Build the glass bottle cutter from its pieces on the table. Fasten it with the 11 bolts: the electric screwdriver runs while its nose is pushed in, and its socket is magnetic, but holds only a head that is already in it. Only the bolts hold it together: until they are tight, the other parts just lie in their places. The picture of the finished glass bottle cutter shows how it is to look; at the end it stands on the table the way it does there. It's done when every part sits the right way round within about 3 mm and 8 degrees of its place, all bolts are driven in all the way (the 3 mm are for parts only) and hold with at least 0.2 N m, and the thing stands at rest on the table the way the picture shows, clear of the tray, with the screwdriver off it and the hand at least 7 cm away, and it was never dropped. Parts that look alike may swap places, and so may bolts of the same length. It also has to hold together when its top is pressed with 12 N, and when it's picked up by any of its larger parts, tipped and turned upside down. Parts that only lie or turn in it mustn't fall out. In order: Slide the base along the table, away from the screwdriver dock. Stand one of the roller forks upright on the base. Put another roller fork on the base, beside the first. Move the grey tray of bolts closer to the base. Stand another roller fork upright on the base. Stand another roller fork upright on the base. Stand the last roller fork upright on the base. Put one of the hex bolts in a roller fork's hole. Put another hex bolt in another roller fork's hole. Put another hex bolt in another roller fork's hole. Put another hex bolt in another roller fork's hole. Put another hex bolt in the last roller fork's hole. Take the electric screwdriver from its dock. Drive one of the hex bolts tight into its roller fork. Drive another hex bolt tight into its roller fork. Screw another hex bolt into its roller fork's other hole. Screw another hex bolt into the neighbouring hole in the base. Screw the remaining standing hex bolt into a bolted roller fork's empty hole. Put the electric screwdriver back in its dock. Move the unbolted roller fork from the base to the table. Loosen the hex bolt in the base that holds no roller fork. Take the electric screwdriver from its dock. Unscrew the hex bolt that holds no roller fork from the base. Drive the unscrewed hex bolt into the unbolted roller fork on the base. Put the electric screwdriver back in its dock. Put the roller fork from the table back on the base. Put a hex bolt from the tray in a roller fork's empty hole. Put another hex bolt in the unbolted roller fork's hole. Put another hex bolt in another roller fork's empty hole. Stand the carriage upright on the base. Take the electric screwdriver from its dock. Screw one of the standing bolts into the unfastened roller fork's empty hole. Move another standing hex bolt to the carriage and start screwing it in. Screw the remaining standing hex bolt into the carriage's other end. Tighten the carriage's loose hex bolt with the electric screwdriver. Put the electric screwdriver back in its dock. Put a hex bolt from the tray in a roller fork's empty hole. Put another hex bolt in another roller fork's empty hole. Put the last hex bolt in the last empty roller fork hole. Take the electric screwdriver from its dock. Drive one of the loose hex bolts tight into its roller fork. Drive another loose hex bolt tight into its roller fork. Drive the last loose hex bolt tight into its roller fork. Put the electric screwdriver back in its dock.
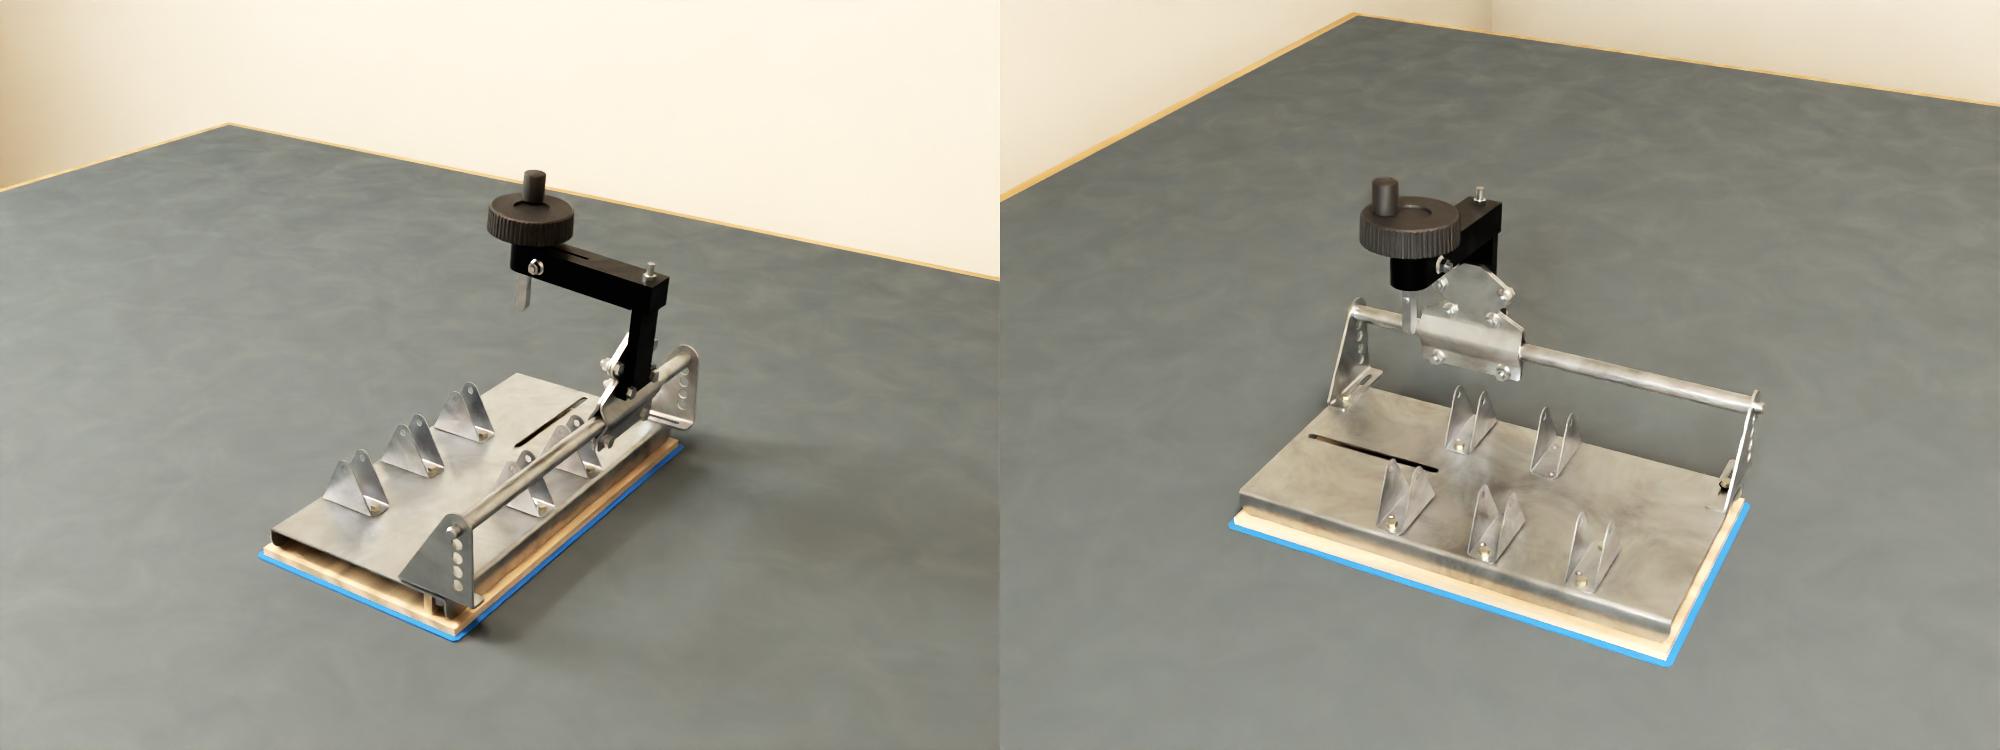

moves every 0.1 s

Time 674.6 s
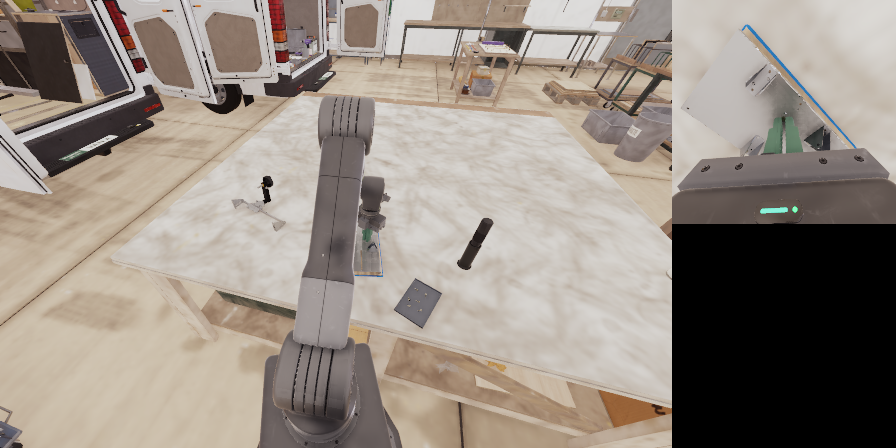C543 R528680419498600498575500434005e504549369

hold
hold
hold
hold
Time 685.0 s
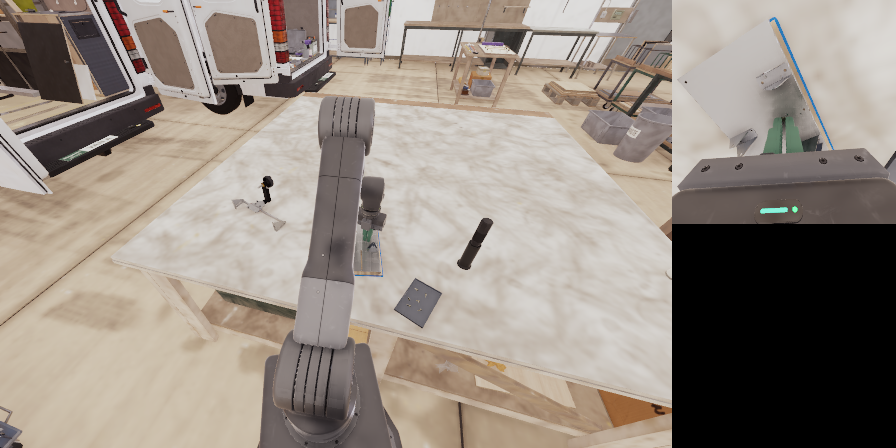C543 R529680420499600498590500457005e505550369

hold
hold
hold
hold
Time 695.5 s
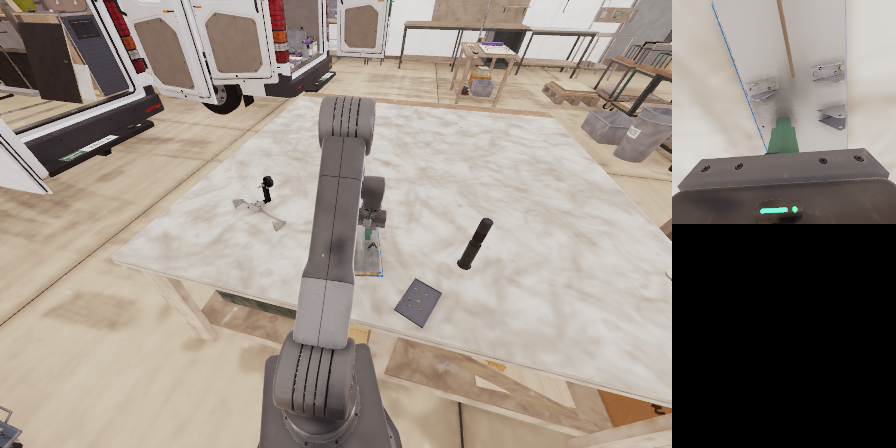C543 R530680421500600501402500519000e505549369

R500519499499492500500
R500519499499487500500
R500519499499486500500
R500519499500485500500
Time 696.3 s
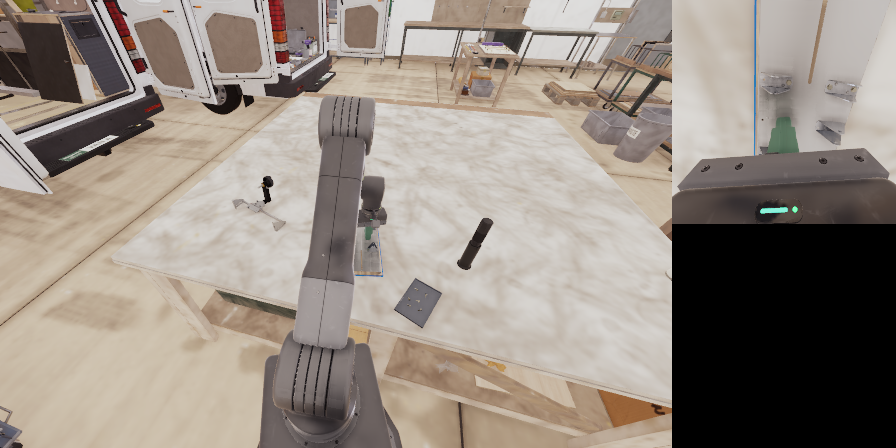C543 R530680422500600501401501483000e505549369

R500520499499485500500
R500520499499485500500
R500520499499485500500
R500520499499485500500
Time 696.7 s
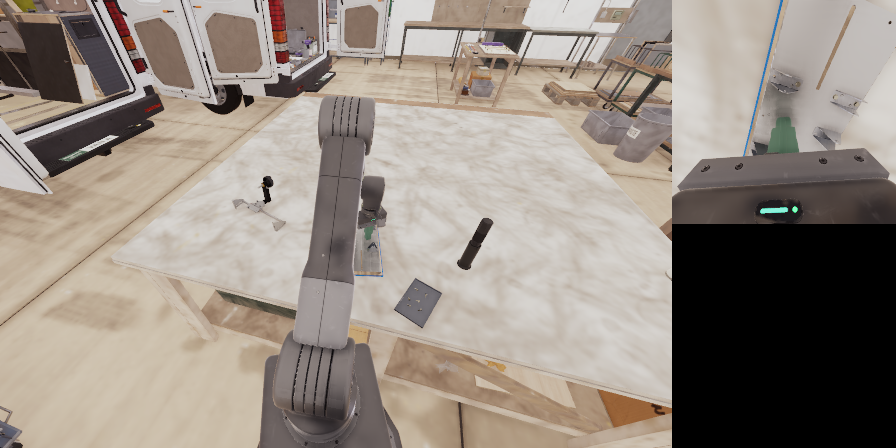C543 R530680422500600501407501463000e505549369

R500520498499485500500
R500520498499486500500
R500520498499486500500
R500519498499485500500
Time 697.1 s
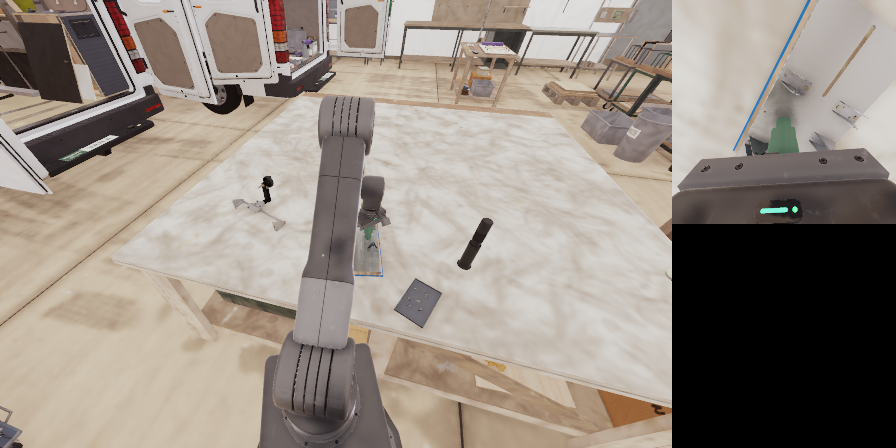C543 R530680422501600501417501445000e505549369

R500519498499485501500
R500520498499485501500
R500520498499485500500
R500520498499485500500
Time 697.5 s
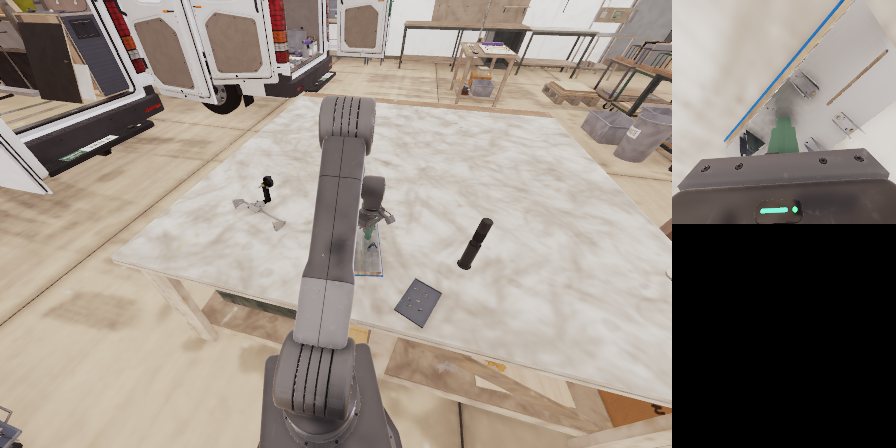C543 R530680422500600501430501429000e505549369

R500520498499485500500
R500519498499485500500
R500520498499485500500
R500520498499485500500
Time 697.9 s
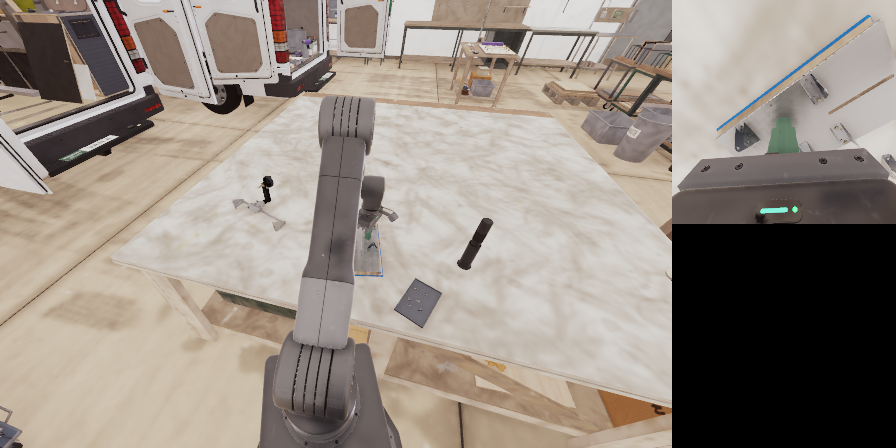C543 R530680422500600501446501416000e505549369

R500519498499485500500
R500520498499485500500
R500520498499485500500
R500520498499485500500
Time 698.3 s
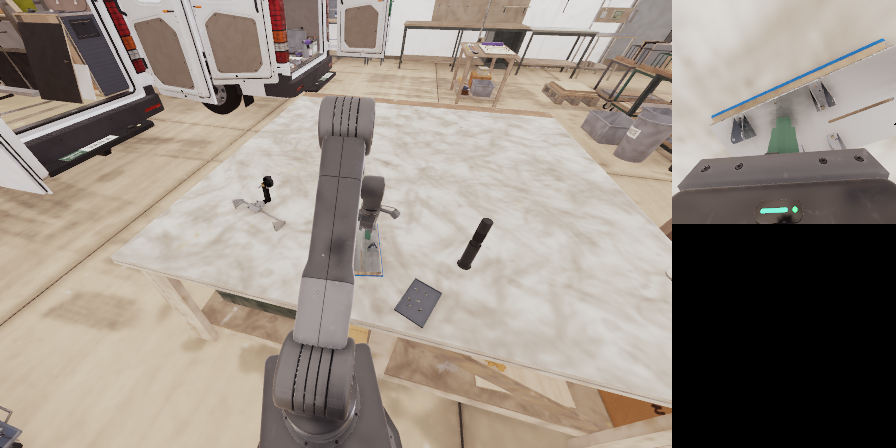C543 R530680422500600501463501407000e505549369

R499520498499485500500
R499520498499488500500
hold
hold
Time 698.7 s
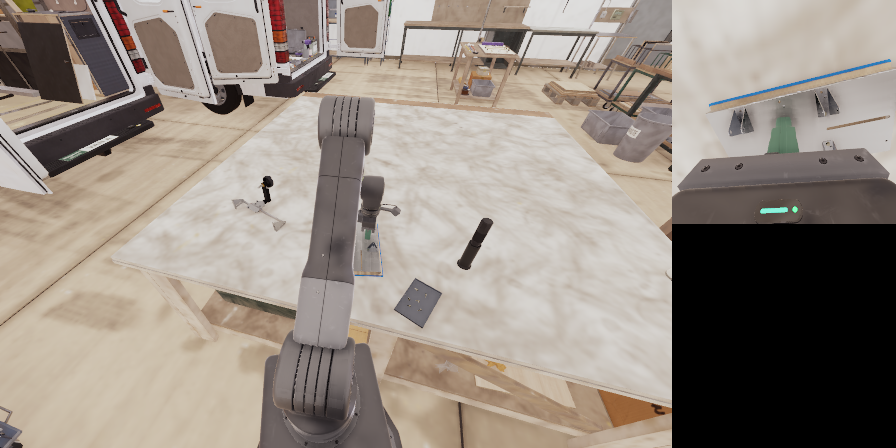C543 R530680422501600501480501402000e505549369

R500520498499499501500
hold
hold
hold
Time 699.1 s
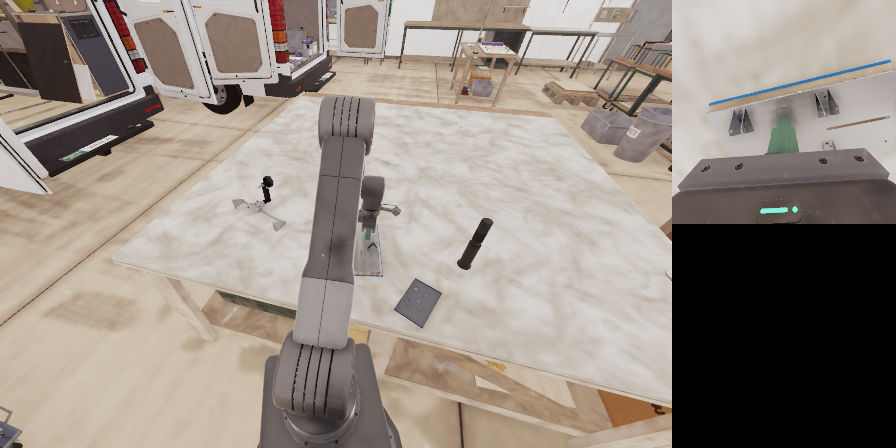C543 R530680422500600501480501402000e505550369

hold
hold
hold
hold
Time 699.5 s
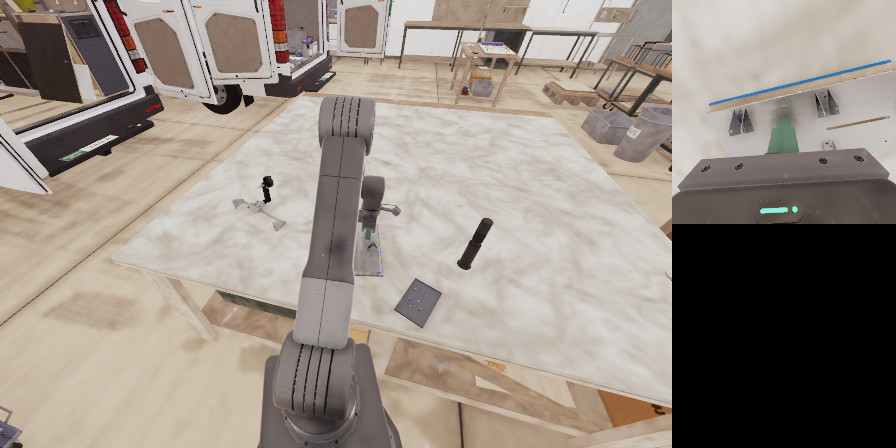C543 R530680422500600501480501402000e505550369

hold
hold
hold
hold
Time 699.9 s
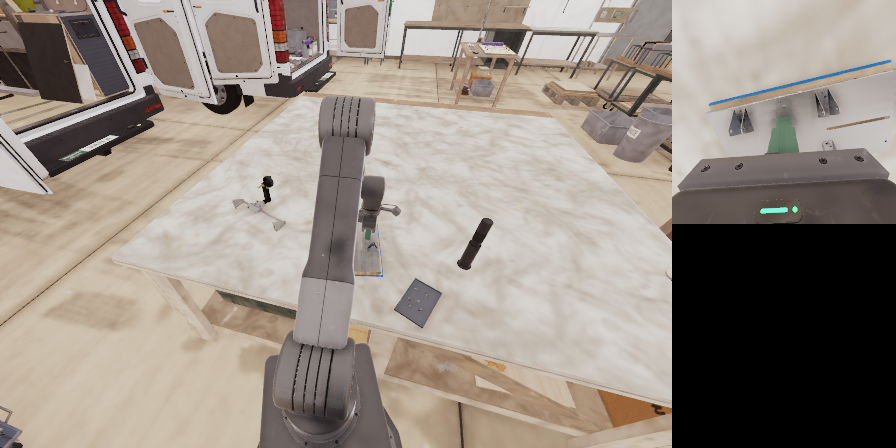C543 R530680422500600501480501402000e505550369

hold
hold
hold
hold
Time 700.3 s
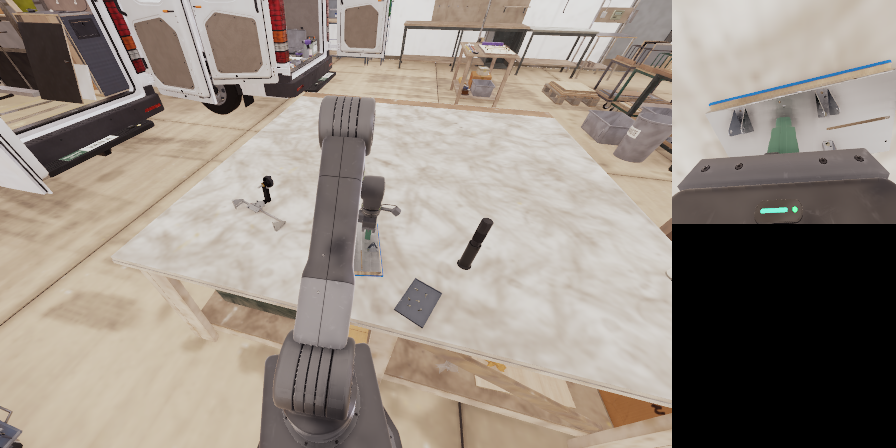C543 R530680422500600501480501402000e505550369

hold
hold
hold
hold
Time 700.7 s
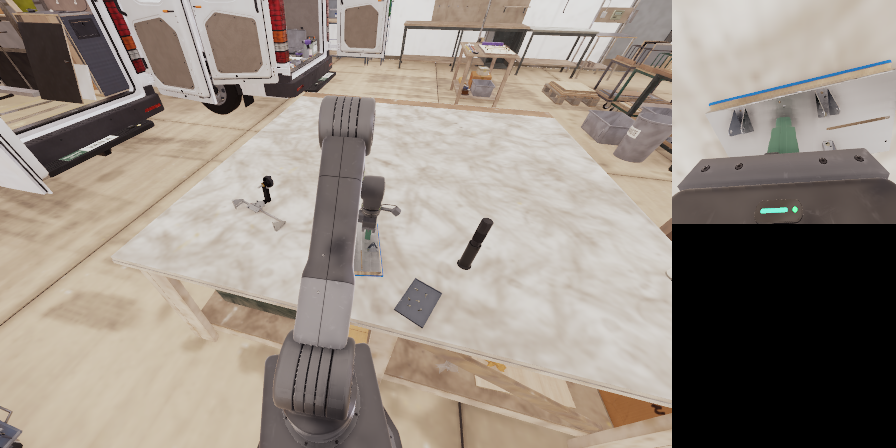C543 R530680422500600501480501402000e505550369

hold
hold
hold
hold
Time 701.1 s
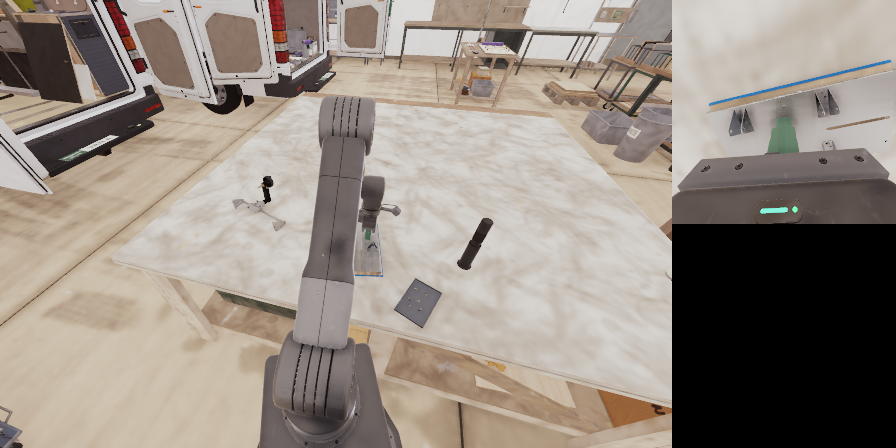C543 R530680422500600501480501402000e505550369

hold
hold
hold
hold
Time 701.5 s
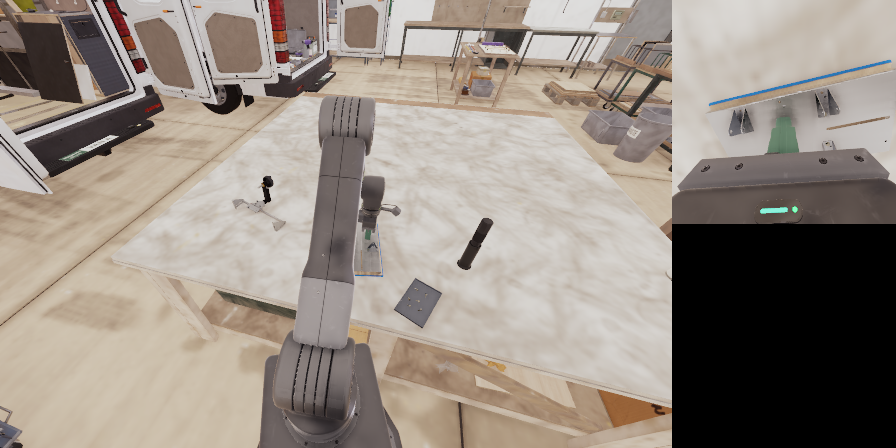C543 R530680422500600501481501402000e505550369

hold
hold
hold
hold
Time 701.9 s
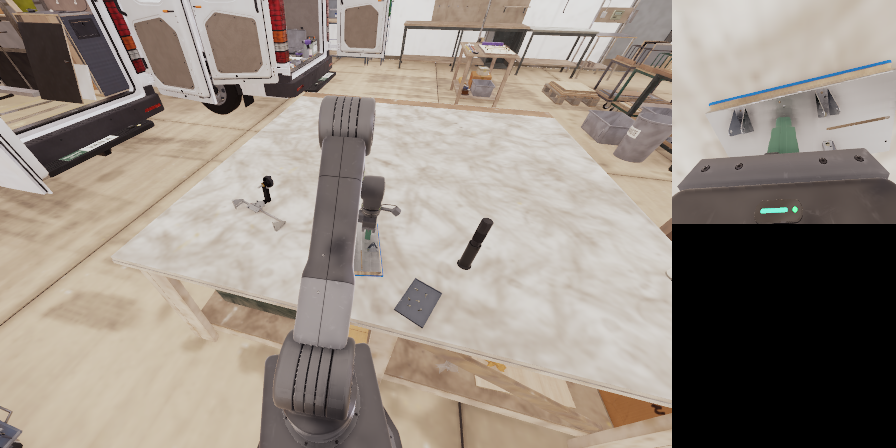C543 R530680422500600501481501402000e505550369

hold
hold
hold
hold
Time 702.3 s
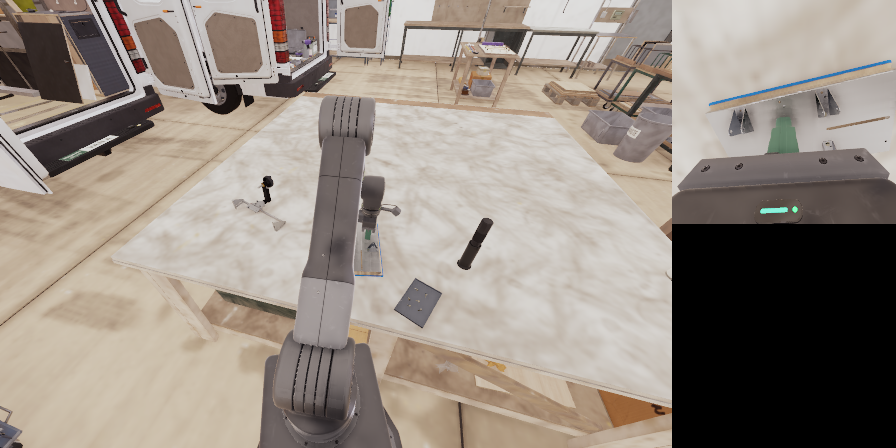C543 R530680422500600501481501402000e505550369

hold
hold
hold
hold
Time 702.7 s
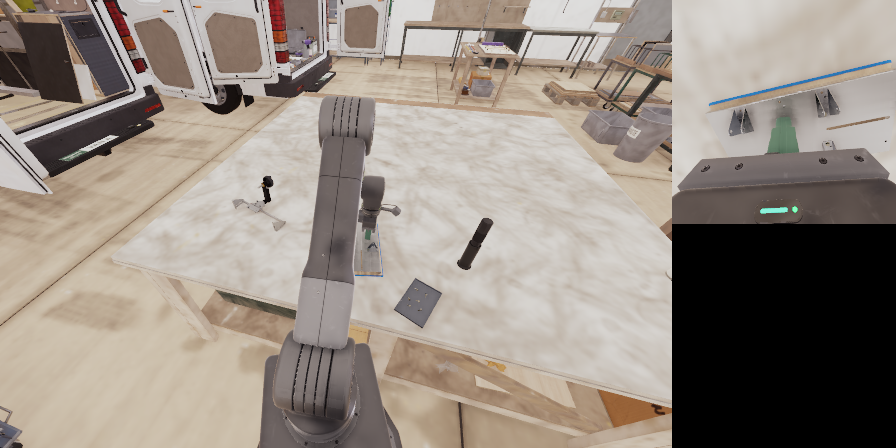C543 R530680422500600501481501402000e505550369

hold
hold
hold
hold
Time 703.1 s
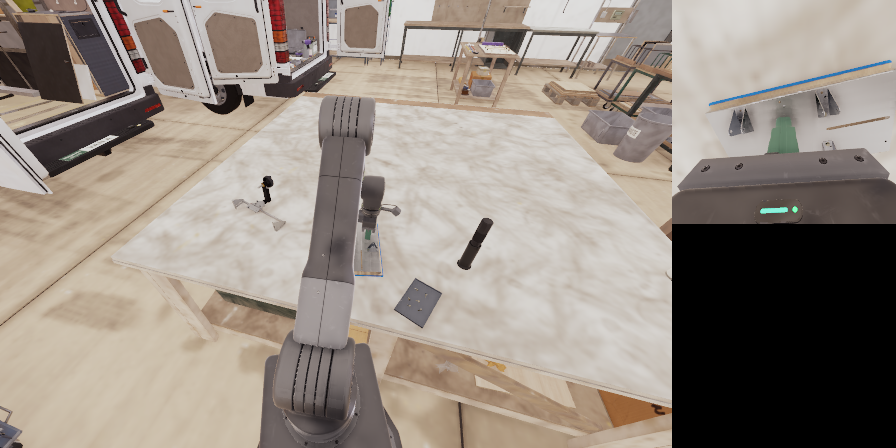C543 R530680422500600501481501402000e505550369

hold
hold
hold
hold
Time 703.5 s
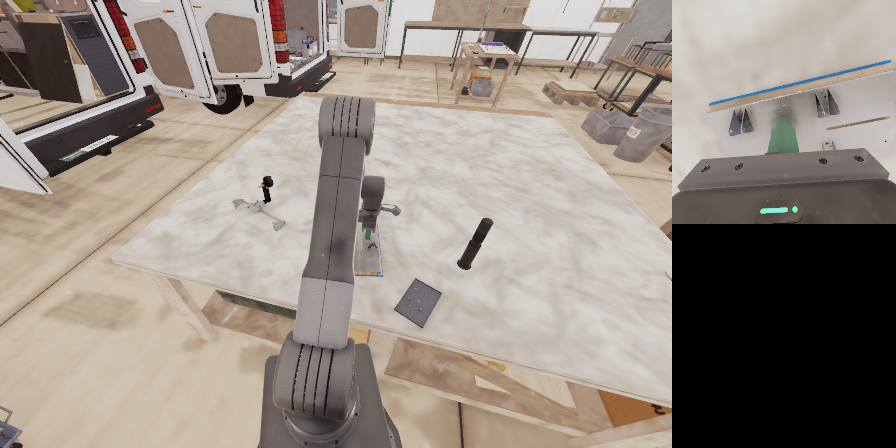C543 R530680422500600501481501402000e505550369

hold
hold
hold
hold
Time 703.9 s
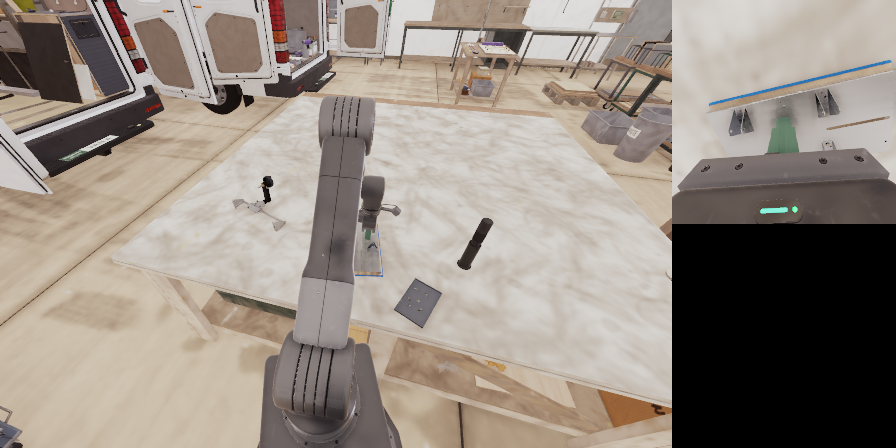C543 R530680422500600501481501402000e505550369

hold
hold
R500515498
R500506498
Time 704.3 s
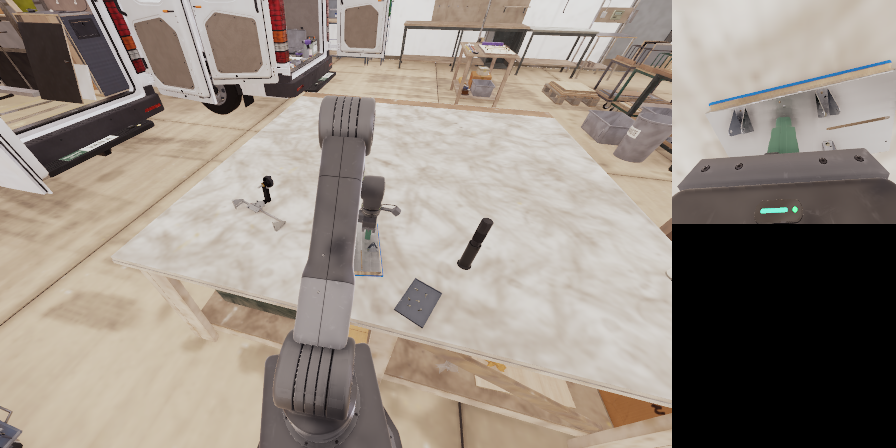C543 R530680422500600501481501402000e505549369

R499501498499500500514
R499501498500500500513
hold
R500501498
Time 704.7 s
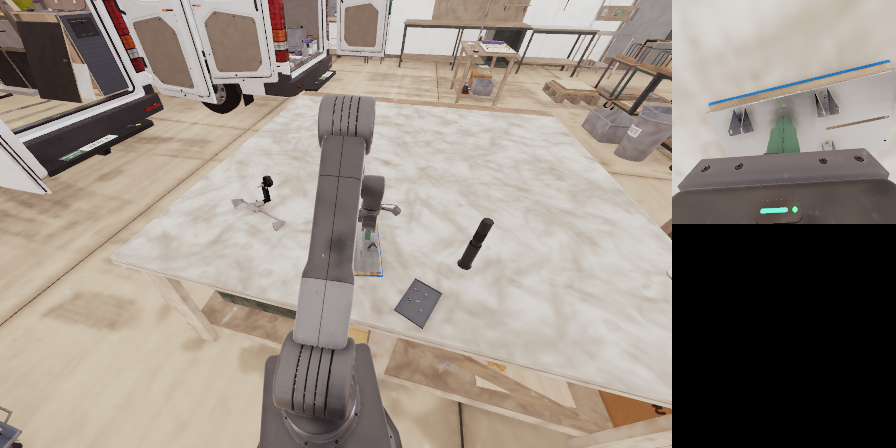C543 R532681422500600500481500402010e507551368

hold
hold
R499499499
R499497499
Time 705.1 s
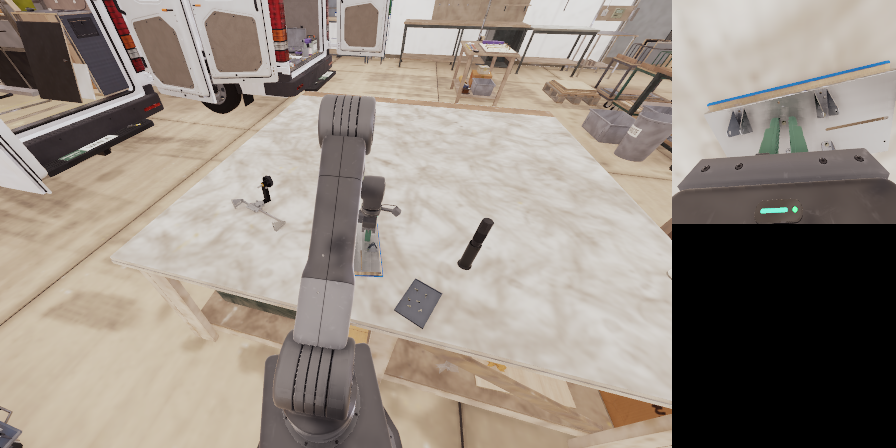C543 R530680420500600500481500402013e504549367

hold
hold
hold
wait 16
R499499499
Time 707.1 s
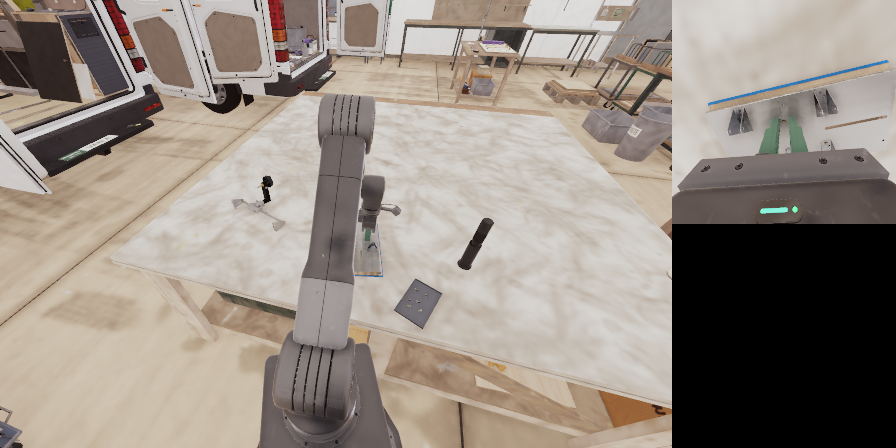C543 R530679420500600500481500402013e504549367

R498498500500499501500
R496498500500499502500
R495499500500500502500
R496500500
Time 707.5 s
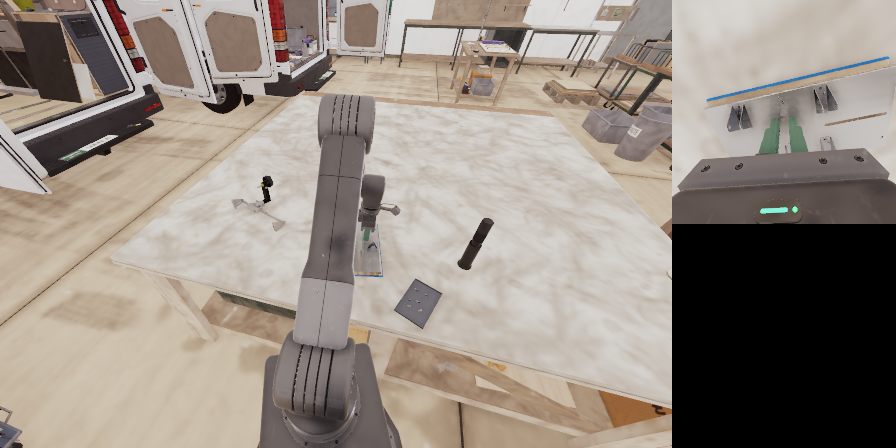C543 R528679421498600500481499402013e504548367

R498501499500500501500
R499501499
R499500500
hold
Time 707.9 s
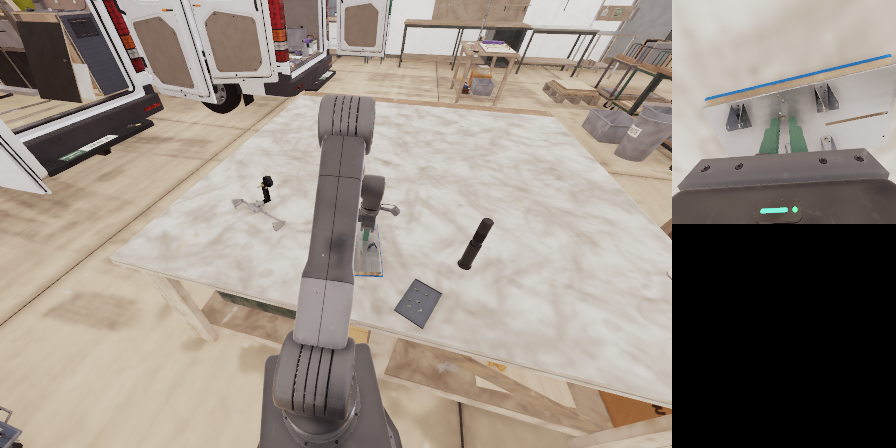C543 R528679421497600500481499402013e504549367

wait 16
R500500499
hold
R500500498
R500500497
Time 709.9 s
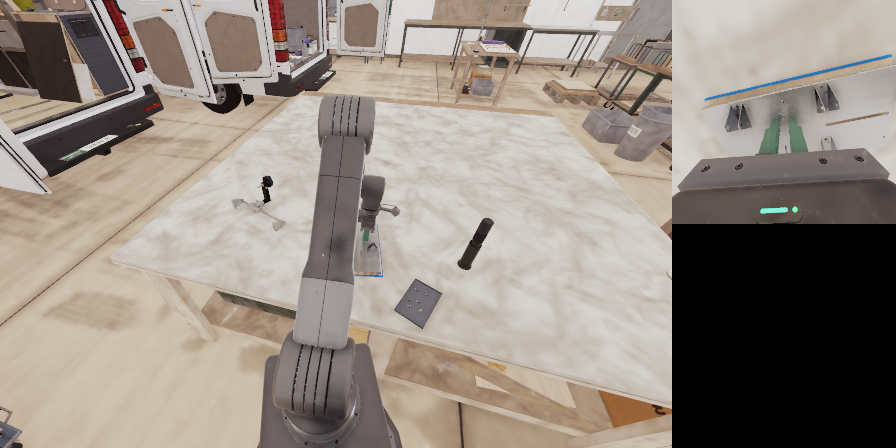C543 R528680420497600500481499402013e504549368

hold
R500500499
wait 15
R500498500
hold
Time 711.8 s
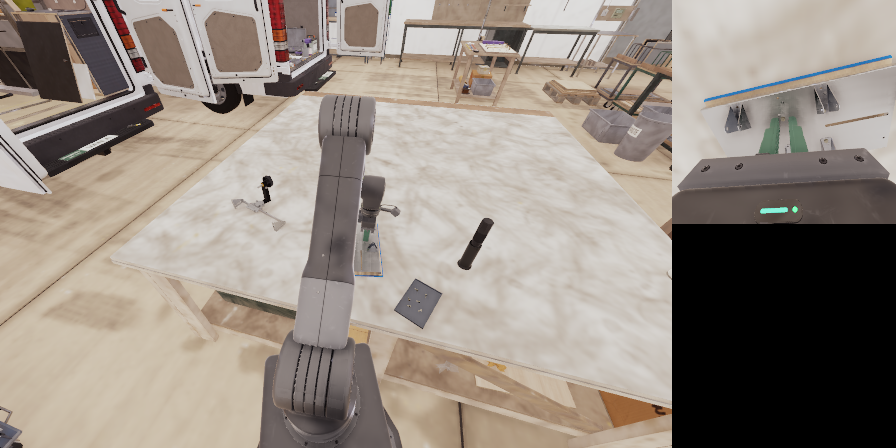C543 R528680420497600500481499402013e505549368

R499499500
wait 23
R500499499500500500487
hold
hold
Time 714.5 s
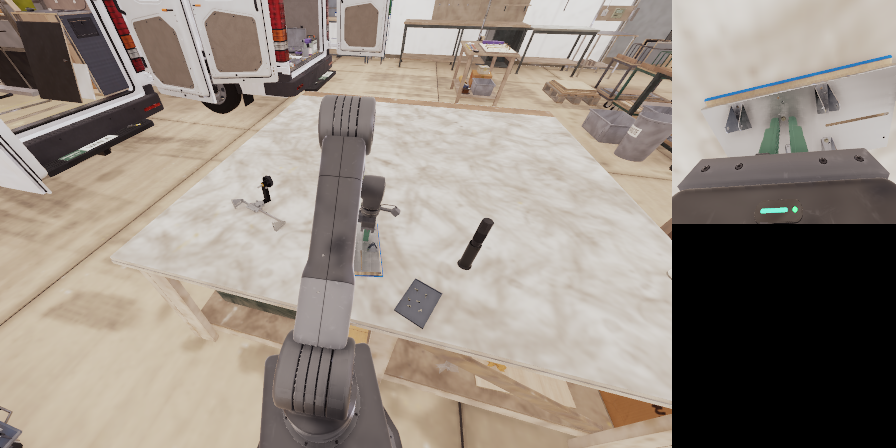C543 R528680421497600500481499402013e505549368

hold
hold
hold
hold
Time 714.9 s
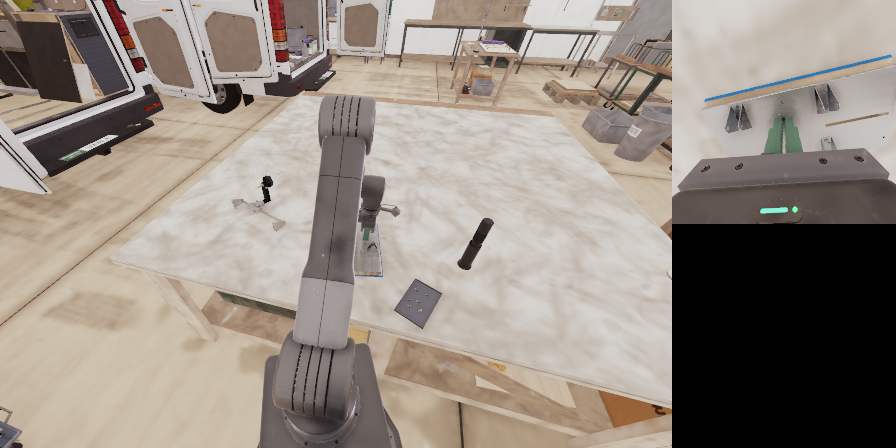C543 R528680421497600500481499402004e505549368

hold
hold
hold
hold
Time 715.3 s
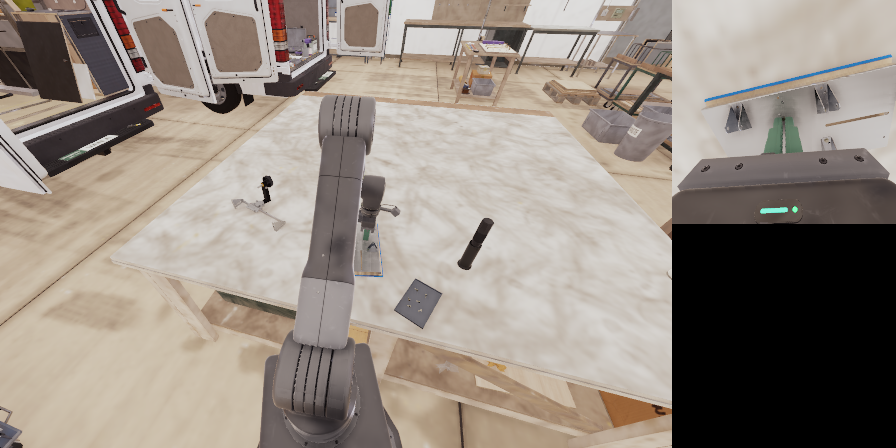C543 R528680421497600500481499402004e505549368

hold
R499499500500498500500
R499499499500494500500
R499499499500490500500
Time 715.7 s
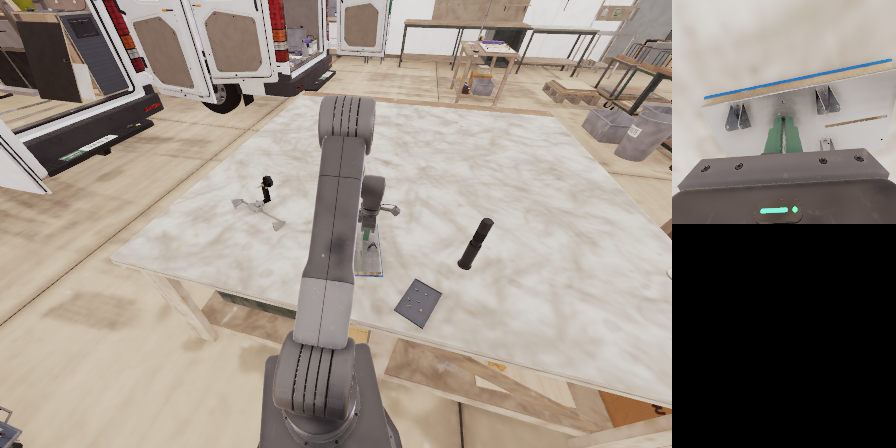C543 R528680421497600499484499401004e504549368

R500499498500488500500
R500499498500488500500
R500499498501488500500
R500499498500488500500
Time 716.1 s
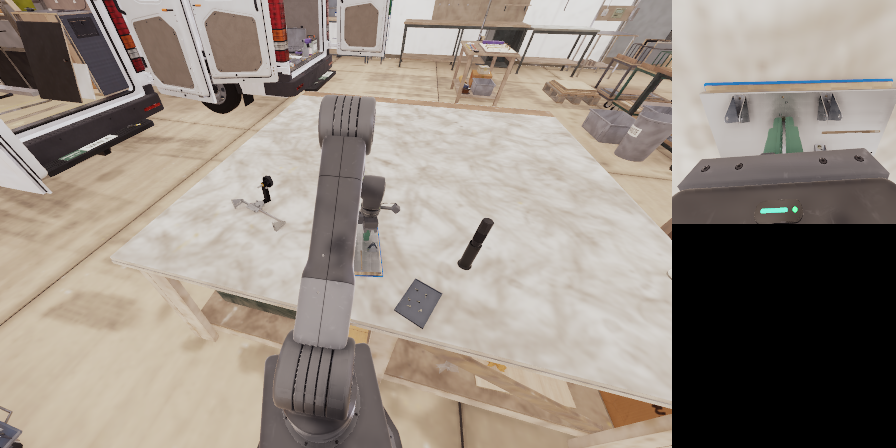C543 R528680420497600499504500400005e505549368

R500499498500488500500
R499499498500488500500
R499499499500488500500
R499499499500489499500
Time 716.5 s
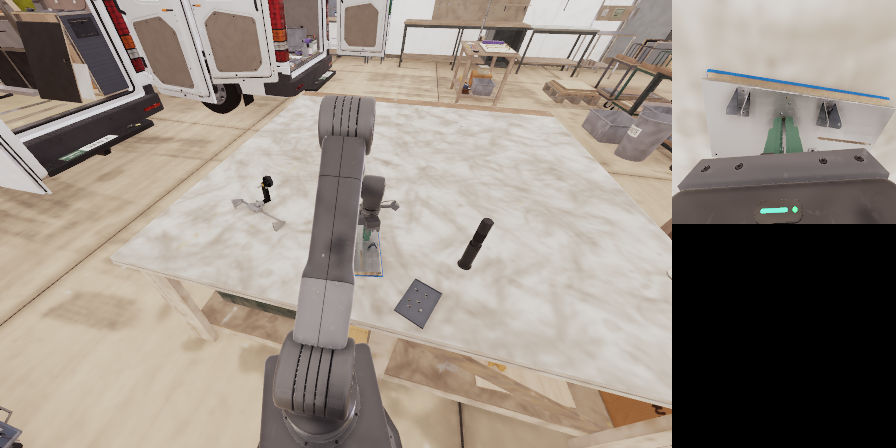C543 R528680420497600499519499402005e504549368

hold
R499499499500498500500
hold
hold
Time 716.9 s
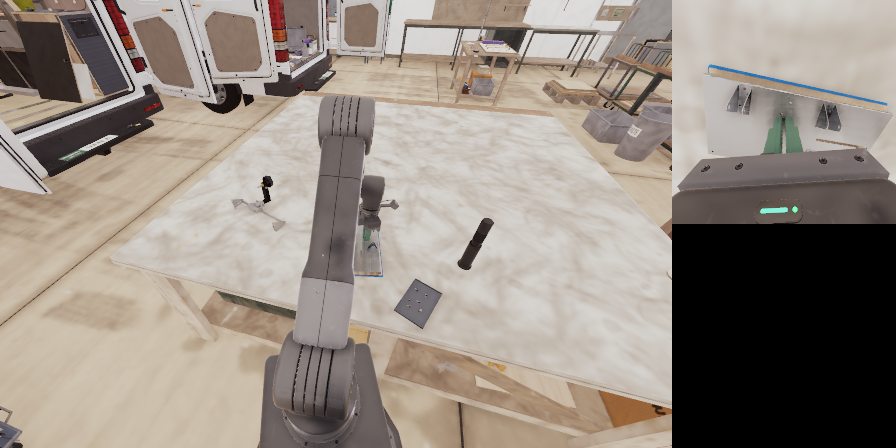C543 R528680420497600498525499403005e504549368

hold
hold
hold
hold
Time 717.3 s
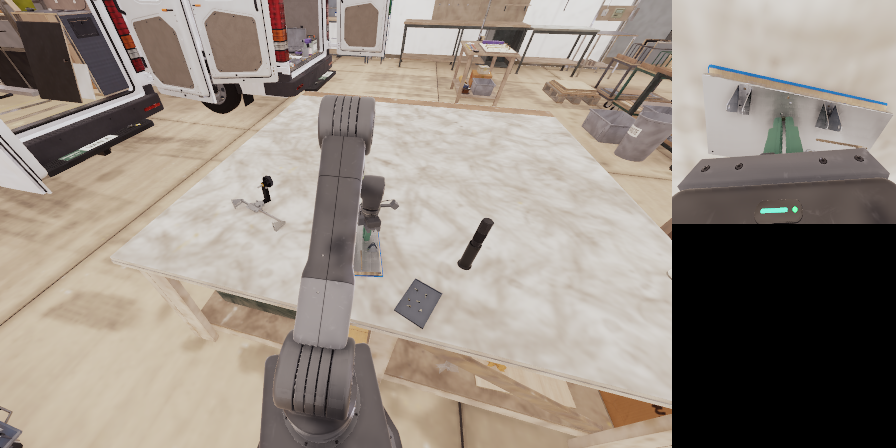C543 R528680420497600498525499403005e504549368

hold
hold
hold
hold
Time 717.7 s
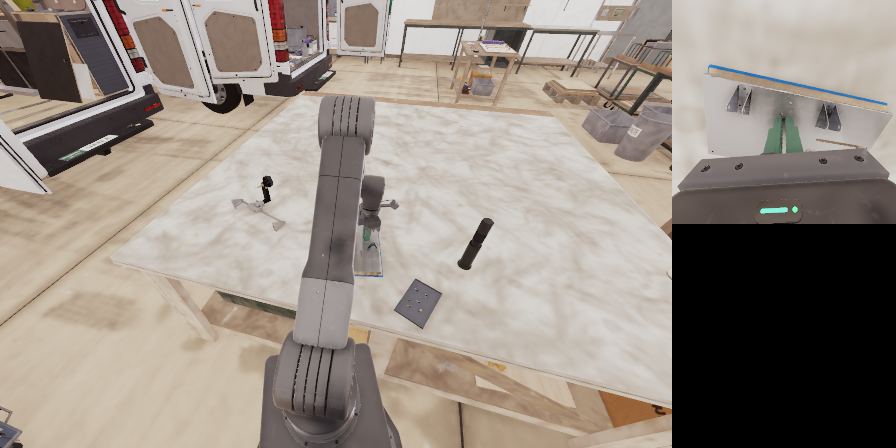C543 R528680420497600498525499403005e504549368

hold
hold
hold
hold
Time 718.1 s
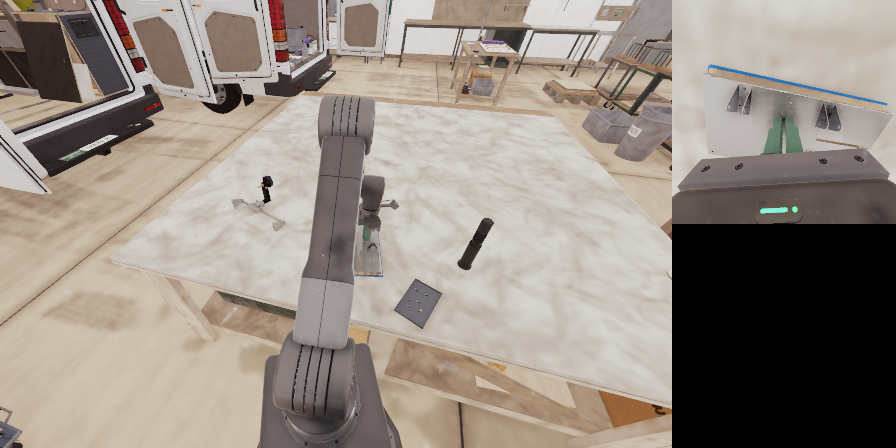C543 R528680420497600498525499403005e504549368

hold
hold
hold
hold
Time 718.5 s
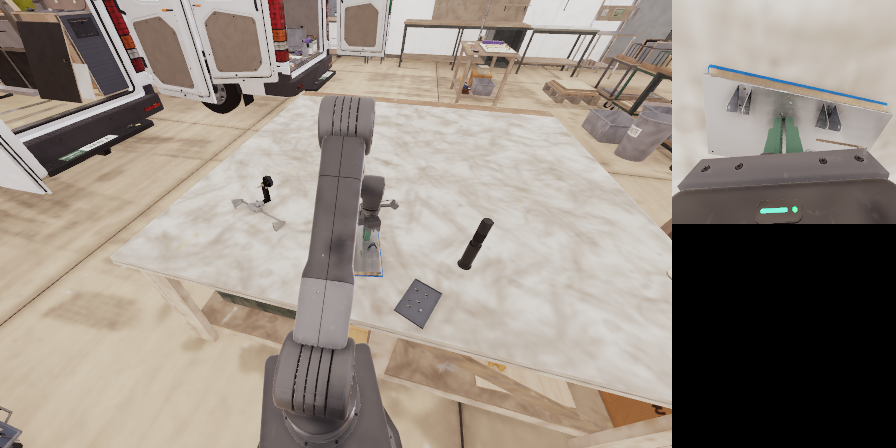C543 R528680420497600498525499403005e504549368

hold
hold
hold
hold
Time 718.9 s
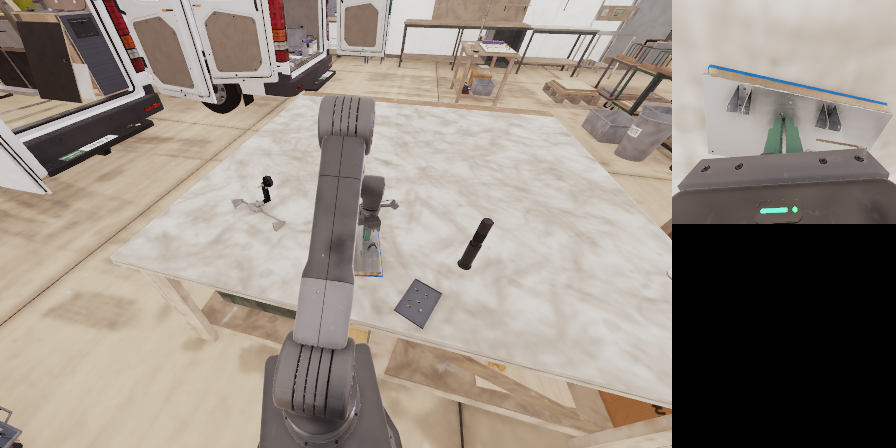C543 R528680420497600498525499403005e504549368

hold
hold
hold
hold
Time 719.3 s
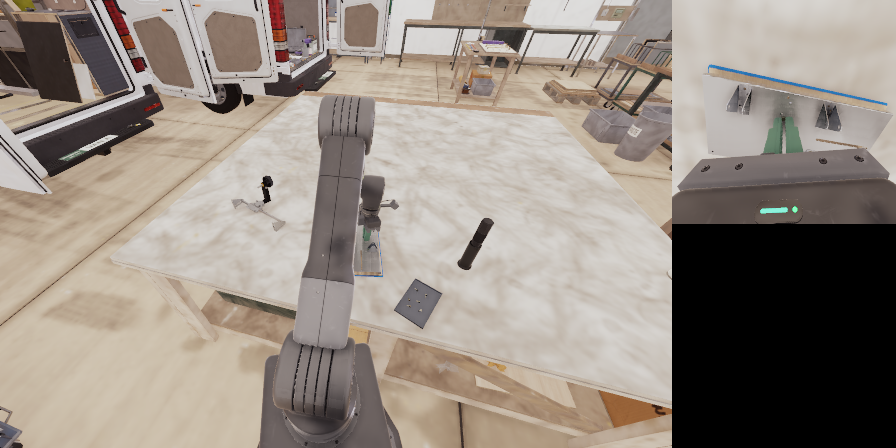C543 R528680420497600498525499403005e504549368

hold
hold
hold
hold
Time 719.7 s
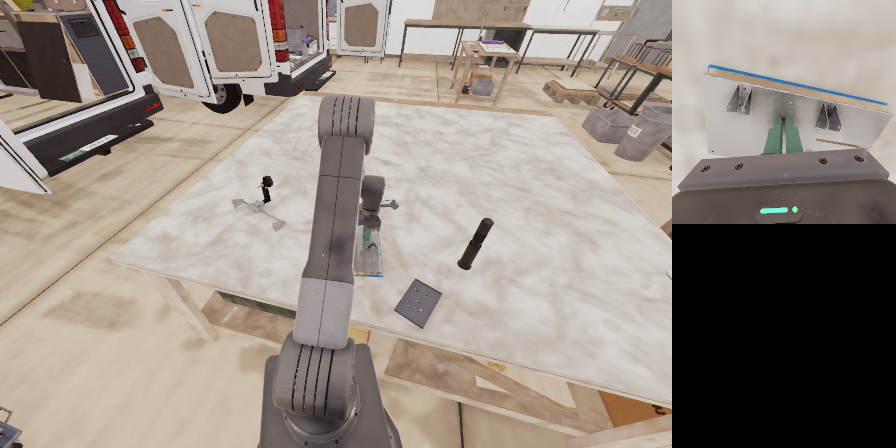C543 R528680420497600498525499403005e504549368

hold
hold
hold
hold
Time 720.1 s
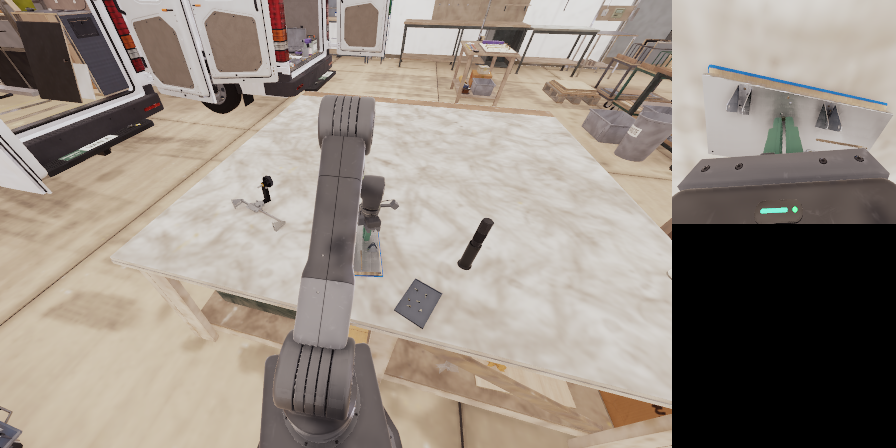C543 R528680420497600498525499403005e504549368

hold
hold
hold
hold
